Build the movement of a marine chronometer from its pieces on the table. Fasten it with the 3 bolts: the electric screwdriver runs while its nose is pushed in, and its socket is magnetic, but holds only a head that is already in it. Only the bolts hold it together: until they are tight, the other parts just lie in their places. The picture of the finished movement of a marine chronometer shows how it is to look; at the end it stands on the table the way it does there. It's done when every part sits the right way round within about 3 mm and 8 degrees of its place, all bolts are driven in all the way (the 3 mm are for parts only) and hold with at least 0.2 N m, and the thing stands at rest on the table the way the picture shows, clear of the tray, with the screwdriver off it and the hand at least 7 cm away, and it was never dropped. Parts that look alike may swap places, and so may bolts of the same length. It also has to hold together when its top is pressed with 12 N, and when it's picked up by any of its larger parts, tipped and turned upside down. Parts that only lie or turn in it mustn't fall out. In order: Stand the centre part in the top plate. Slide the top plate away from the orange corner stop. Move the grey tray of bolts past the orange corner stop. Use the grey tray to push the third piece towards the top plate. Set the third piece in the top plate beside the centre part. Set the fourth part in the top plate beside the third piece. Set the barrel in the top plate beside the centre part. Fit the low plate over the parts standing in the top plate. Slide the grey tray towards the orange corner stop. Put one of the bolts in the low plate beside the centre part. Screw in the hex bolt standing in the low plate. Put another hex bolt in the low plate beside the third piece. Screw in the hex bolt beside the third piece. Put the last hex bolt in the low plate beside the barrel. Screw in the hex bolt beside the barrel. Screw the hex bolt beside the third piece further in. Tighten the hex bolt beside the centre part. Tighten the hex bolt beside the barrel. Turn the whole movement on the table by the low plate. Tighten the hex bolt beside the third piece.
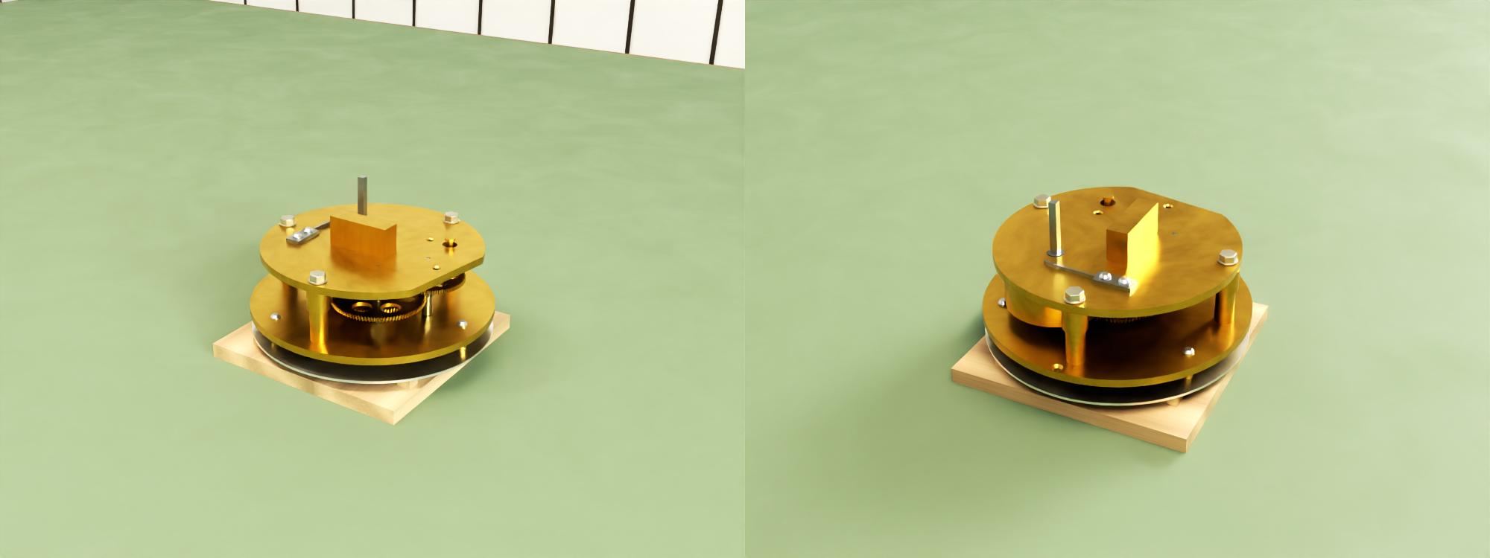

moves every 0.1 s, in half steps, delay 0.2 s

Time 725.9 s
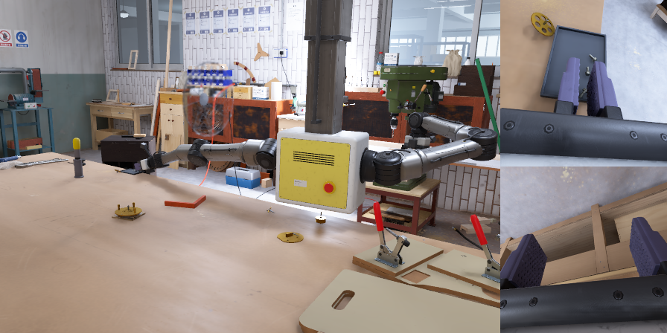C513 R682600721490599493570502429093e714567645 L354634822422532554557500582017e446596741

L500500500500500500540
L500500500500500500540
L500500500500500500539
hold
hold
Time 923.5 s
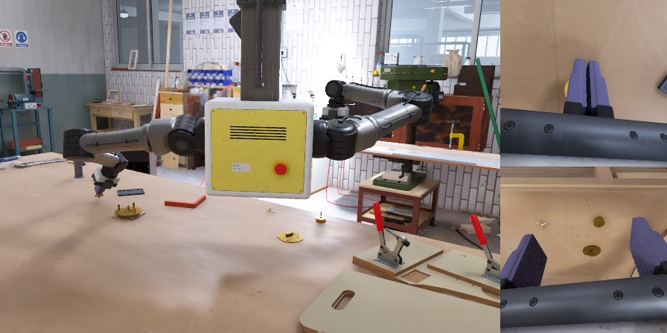C513 R583566681494599490593502463093e643533626 L343633697448579532574524563002e359565608

hold
hold
hold
hold
hold
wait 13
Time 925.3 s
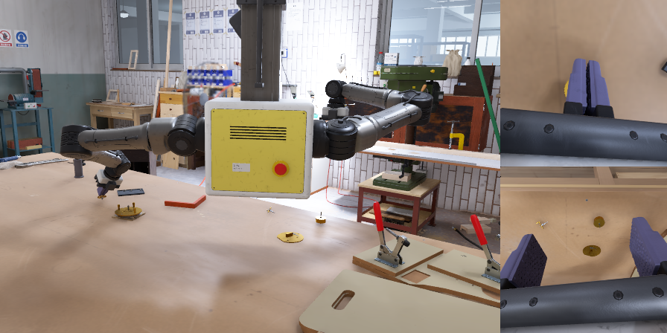C513 R583566681494599490593502463093e643533626 L347633693448580531574524563002e359562606

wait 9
L500502500
L500508500
L500512498
L500512498
L500508500
L500506500
L500506500
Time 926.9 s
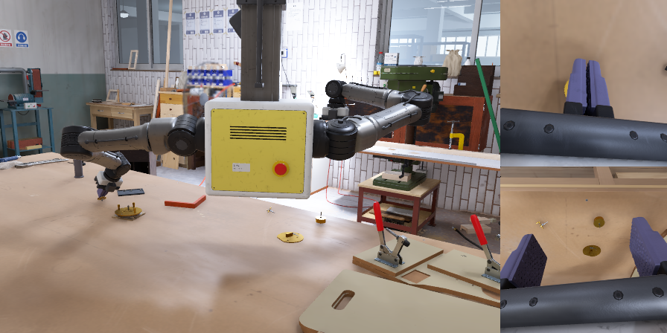C513 R583566681494599490593502463093e643533626 L347635693448580531574523563002e359563606

L500506500
L500504502
hold
L500502500
L500502500
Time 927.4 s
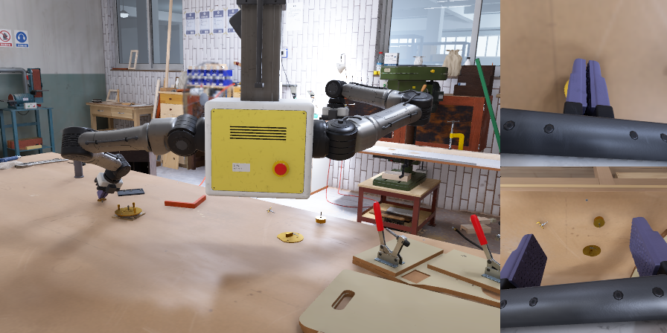C513 R583566681494599490593502463093e643533626 L347636693448580531574524563002e359564606

hold
hold
hold
hold
hold
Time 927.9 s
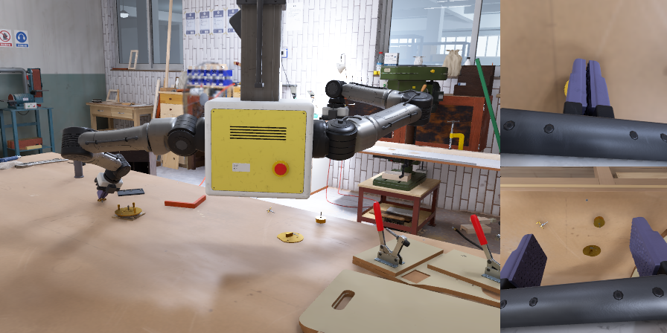C513 R583566681494599490593502463093e643533626 L347636693448580531574524563002e359564606

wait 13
L500502500500500500514
hold
hold
hold
hold
hold
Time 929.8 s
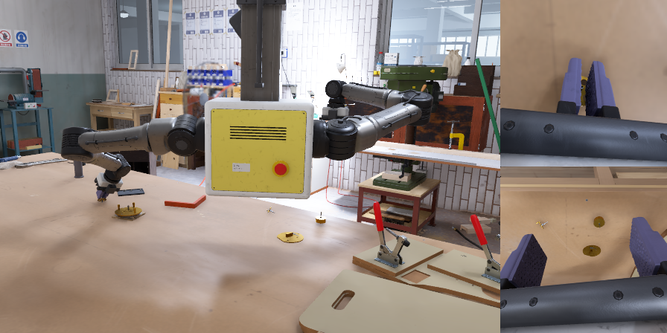C513 R583566681494599490593502463093e643533626 L347637693448580531574524563014e359564606

L500496502
L503480504
L505466507
L506458509
L506462509
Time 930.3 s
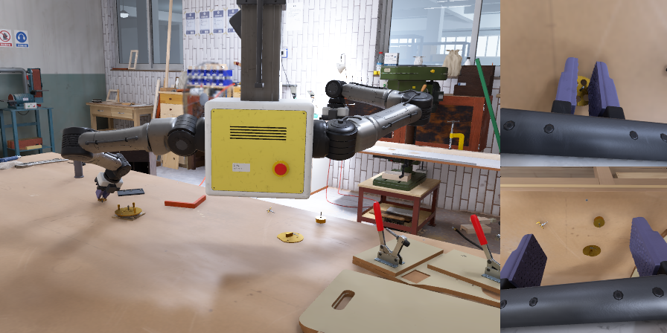C513 R583566681494599490593502463093e643533626 L347636694448580531574524563016e359563606

L503478506
L500494502
L500500500
hold
hold
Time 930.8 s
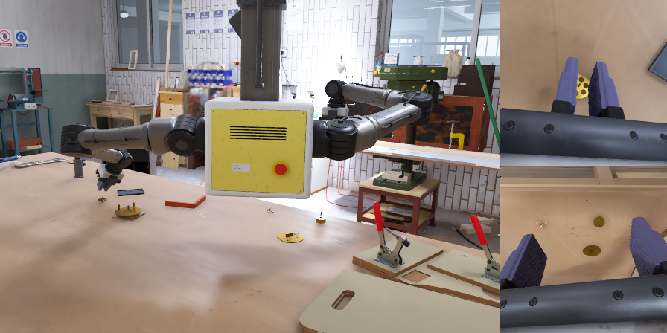C513 R583566681494599490593502463093e643533626 L348628695448580531574524563016e359561606

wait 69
L500500500500500500540
L500498500501496496540
L500494500505490493540
L498490498506484489540
L499488496509478484535
L499486494510474480500
L499486496510472480500
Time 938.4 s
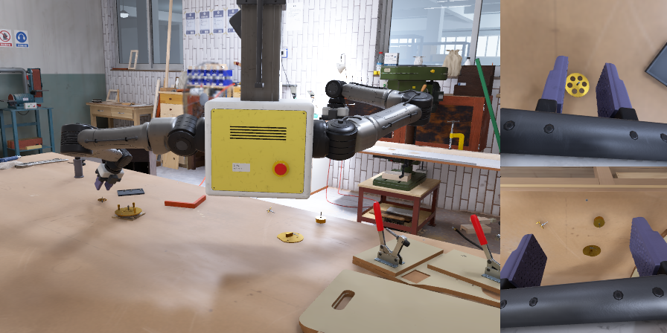C513 R583566681494599490593502463093e643533626 L348627695450581530572520567034e359561606

L500486498510472480500
L500486498510470480500
L499488496508470480500
L501492496507470482500
L501496496507470482500
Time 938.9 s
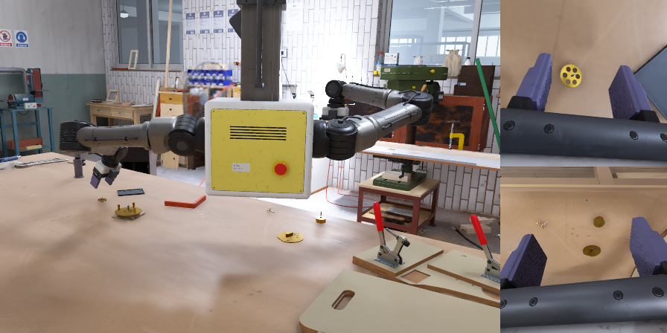C513 R583566681494599490593502463093e643533626 L348623695459587526553499585064e358558605

L501498496507470482500
L499498496507470482500
L499498494507468482500
L499500494505468483500
L499500494505468483500
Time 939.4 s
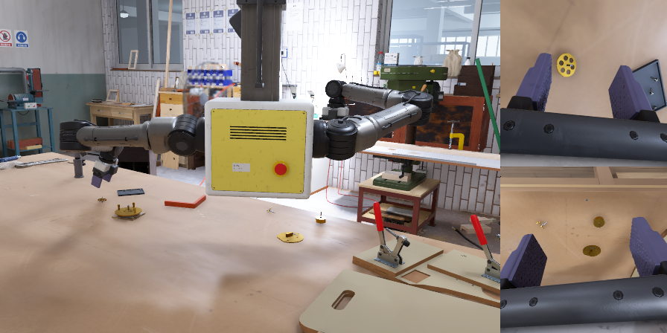C513 R583566681494599490593502463093e643533626 L348621695467592522526486596064e358558605

L499500496503468483500
L499498496503468483500
L501500496503468485500
L499500496501468485500
L499500496501466485500
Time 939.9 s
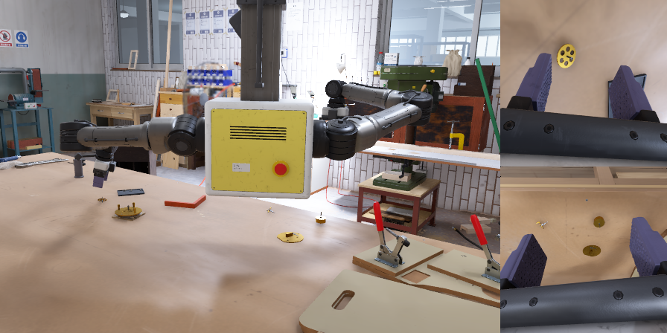C513 R583566681494599490593502463093e643533626 L347620694476596517494481598064e358558605

L499500496501466485500
L499500496499466486500
L499500496499466486500
L501500496497466486500
L499500494497466486500
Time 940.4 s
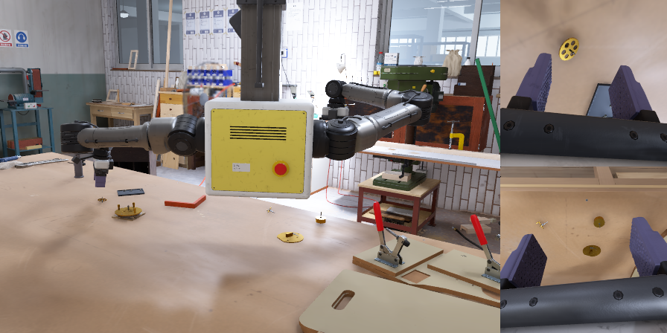C513 R583566681494599490593502463093e643533626 L346620693483598513465482592064e359559606

L499500494497466486500
L499500496496466489500
L499500496496466489500
L499500496496468489500
L499502496494466489500
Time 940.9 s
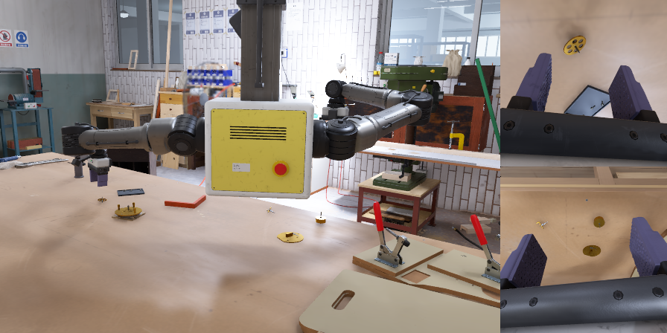C513 R582566681494599490593502463093e643533626 L345620692493600506433491574064e359561608

L499504496492466489500
L499508496492466489500
L501510494492466491500
L499510494492466491500
L499512496490466492500
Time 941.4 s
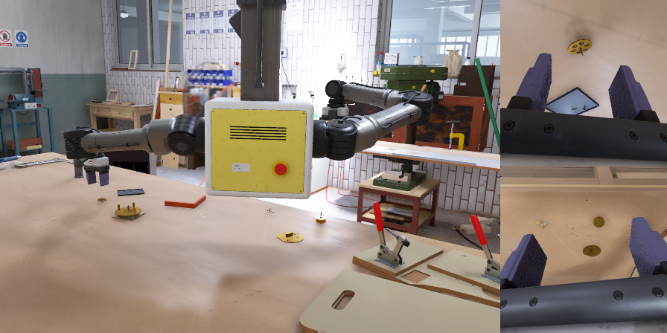C513 R583566681494599490593502463093e643533626 L344621691502600500415501553064e360565610

L499514496490466492500
L499514496490468492500
L499512496491472494500
L501508496493478495500
L502504498495488497500
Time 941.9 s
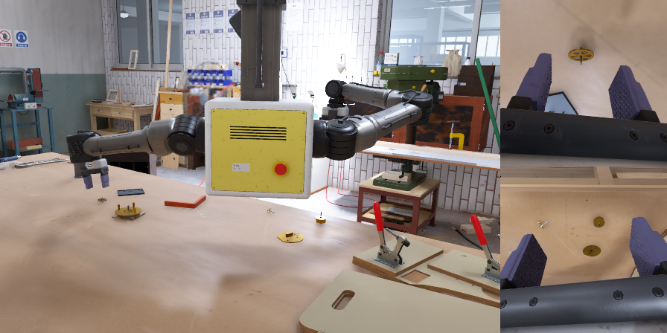C513 R583566681494599490593502463093e643533626 L343625689512599493403513520064e361568613

hold
L500502500
L500502500500500500500
hold
L500500500
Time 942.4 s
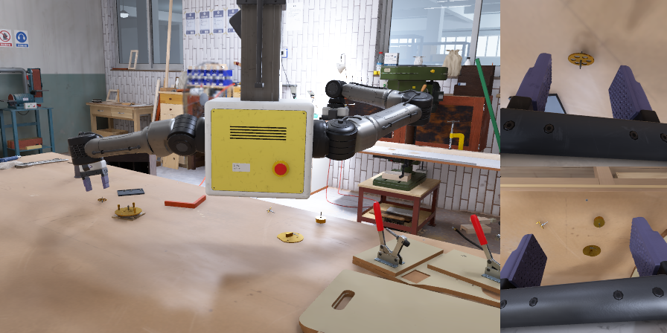C513 R583566681494599490593502463093e643533626 L343626688515598491402516509064e362570614

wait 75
L500500500500500500460
L503510507500500500460e504502509
L507522515498500500460
L510532522
L513538524496500499500
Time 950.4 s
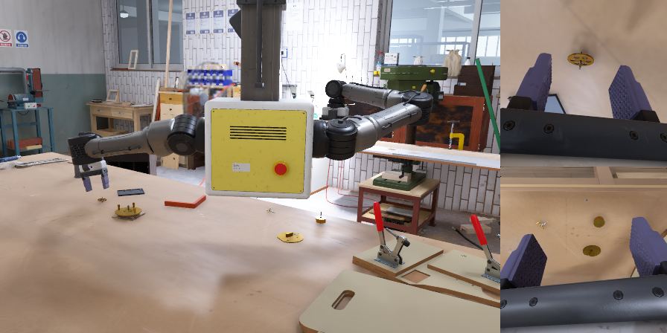C513 R582566681494599490593502463093e643533626 L343627689515598491402516509064e362570615

L510532522498500498460
L505524517500500500465
L502518512
L502516510
L502510508
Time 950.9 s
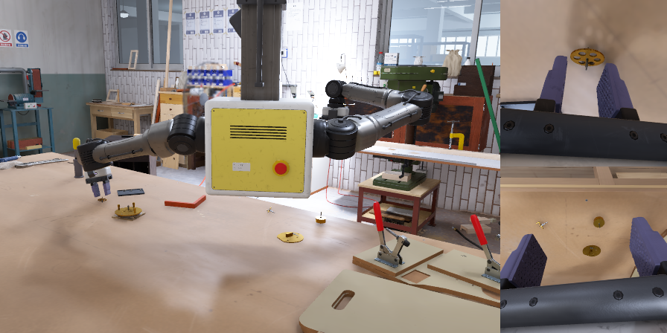C513 R583566681494599490593502463093e643533626 L346635694516598489402517509031e367577622

hold
hold
hold
hold
hold
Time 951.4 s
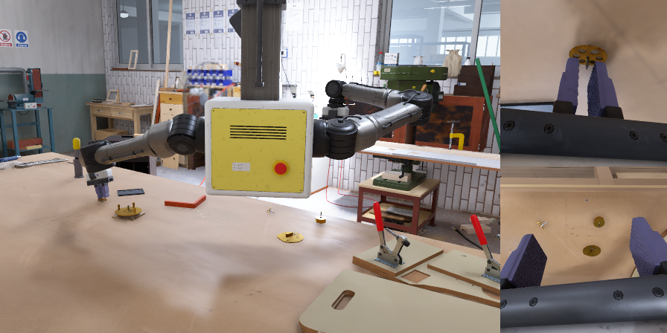C513 R583566681494599490593502463093e643533626 L346637696516598489402517509014e368578624

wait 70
L500502500500500500486
hold
hold
hold
hold
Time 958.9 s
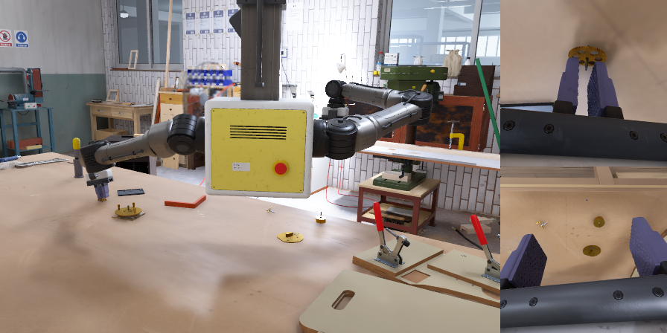C513 R583566681494599490593502463093e643533626 L346638696516598489402517509014e368578624

hold
hold
hold
L500498500
L500484498
L500466498
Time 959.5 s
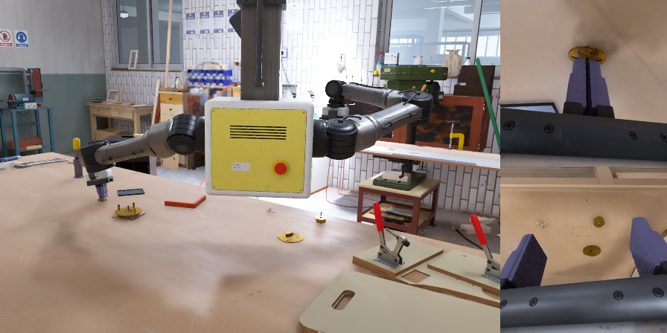C513 R583566681494599490593502463093e643533626 L346638696516598489402517509002e368578624

L501452496
L502446491502504498500
L508440478507512493500
L513436463512520490500
L519438452516524487500
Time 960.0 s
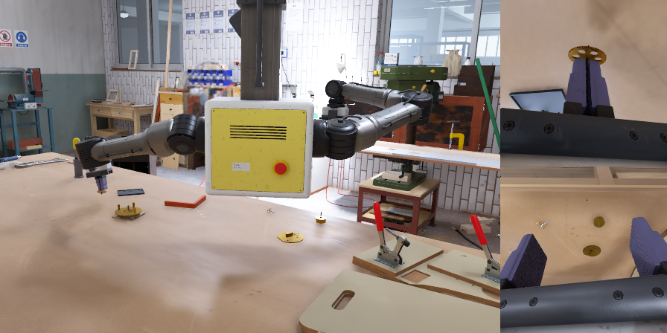C513 R583566681494599490593502463093e643533626 L347627695516598490402517511002e366574621

L522446445519526484500
L524460446519528484500
L523474449520528486500e489400443
L523484449522526486500
L522490445522526486500
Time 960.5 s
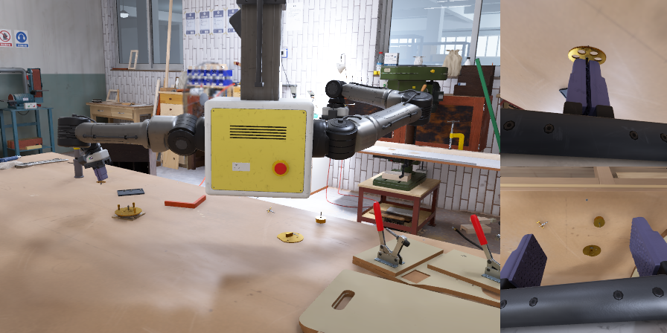C513 R582566681494599490593502463093e643533626 L353613682526596500410524537002e358554603

L522490443522526488500
L522494445524528489500
L520494445524526489500
L522494445524526489500
L524496446525526491500
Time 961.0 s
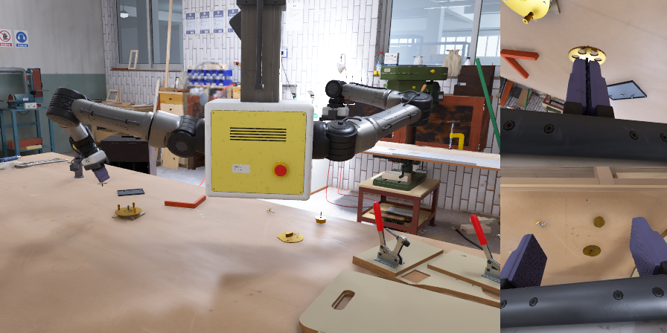C513 R583566681494599490593502463093e642533626 L360610668538592512425523562002e359533591

L525500448525526491500
L525508448527524491500
L525520448527524493500
L520536447526522495500
L517546450526520495500
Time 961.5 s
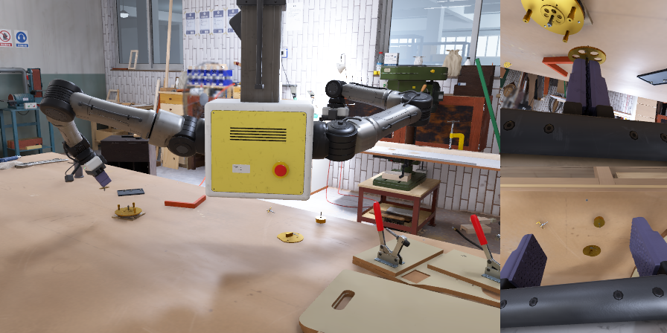C513 R583566681494599490593502463093e642533626 L367610654550584523444511582002e360526578

L514542459522518496500e497532462
L512532467516514497500
L507518482
L503506493
hold
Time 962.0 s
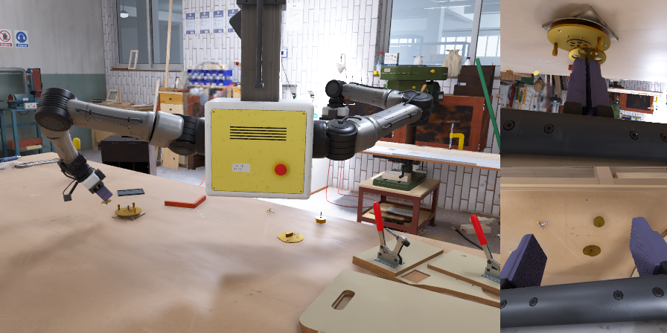C513 R583566681494599490593502463093e643533626 L371620642557577530457496590002e360532567

hold
hold
hold
hold
hold
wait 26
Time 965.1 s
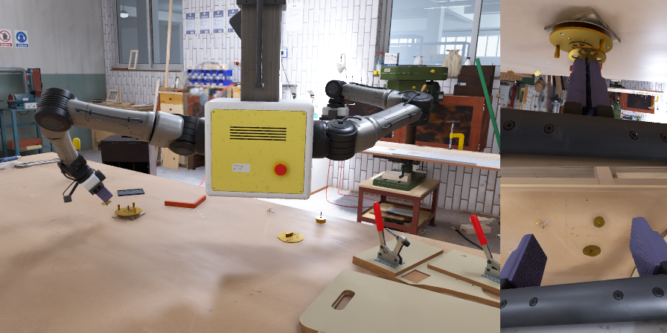C513 R583566681494599490593502463093e643533626 L371620642557577530457497590002e360532567

hold
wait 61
L502500502502500500509
L513500506
L529502511
L544500518
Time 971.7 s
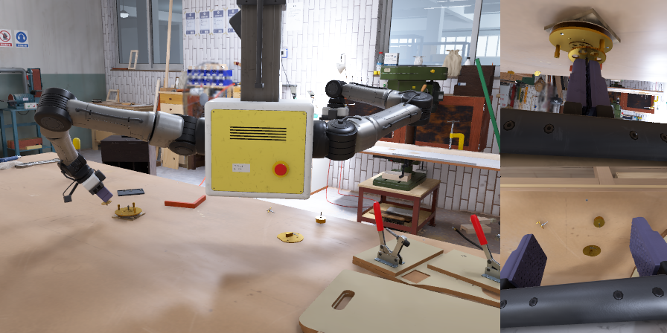C513 R583566681494599490593502463093e643533626 L372620642557577530457496590002e360532567

L548500519500502500500
L539506515500502500509
L525514512
L513520506
L505520503
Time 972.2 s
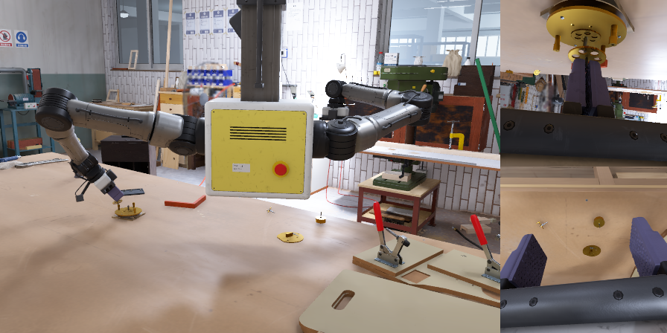C513 R583566681494599490593502463093e643533626 L381620646557577530458496591003e360532569

L503516504
L501514504
L501510504
L501508504
hold
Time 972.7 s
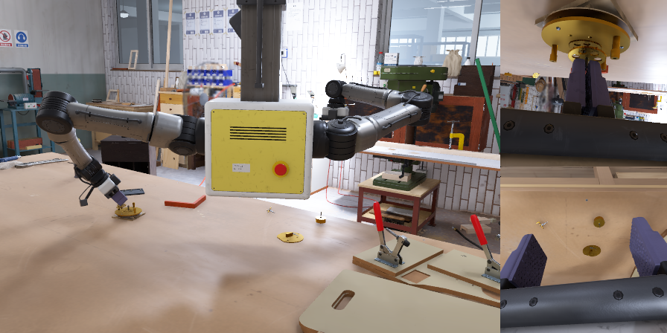C513 R583566681494599490593502463093e643533626 L383625647557576530458496591003e359535572

hold
hold
hold
hold
hold
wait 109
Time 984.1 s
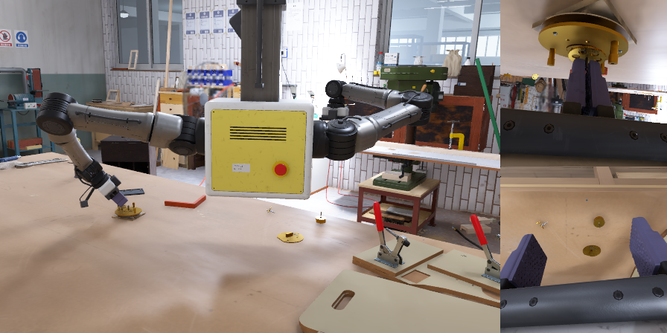C513 R583566681494599490593502463093e643533626 L383626648557576530458496591003e359536573

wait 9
L502500500
hold
L502502500
hold
L500504502
L500506502
L500506500
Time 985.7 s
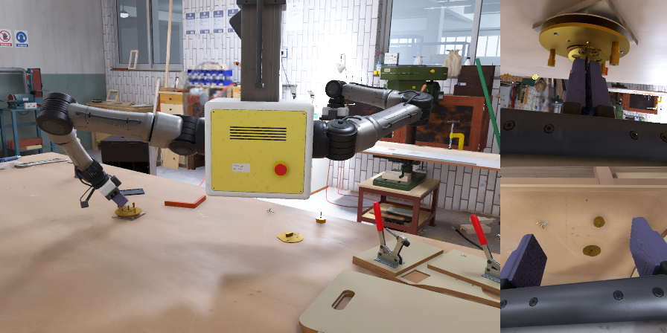C513 R583566681494599490593502463093e643533626 L384626648557576530458496591003e359536573

L500504500
L500504500498498502500
L502504502496496503500
L503504504493496503500
L505504503493496505500
